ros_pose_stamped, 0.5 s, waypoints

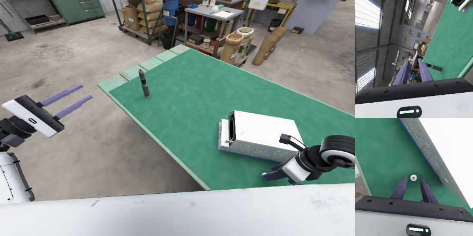R 223 -403 54, 0 0 -100, 48 -88 -1, 44. L 483 315 300, 74 -67 0, -31 -34 -89, 32. Base. Camera 143 -4 591, 58 -3 -81, -5 -100 0
right_pose: {position: {x: 0.2227, y: -0.4025, z: 0.0545}, orientation: {x: -0.969, y: -0.245, z: 0.002, w: 0.002}}
right_gripper: {position: 0.0444}
left_pose: {position: {x: 0.4829, y: 0.3149, z: 0.3004}, orientation: {x: -0.431, y: 0.559, z: -0.697, w: 0.126}}
left_gripper: {position: 0.0321}
base: {forward: 0.0000, left: 0.0000, turn_left: 0.000}

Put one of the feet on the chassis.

right_pose: {position: {x: 0.2204, y: -0.4031, z: 0.0176}, orientation: {x: -0.969, y: -0.245, z: 0.002, w: 0.002}}
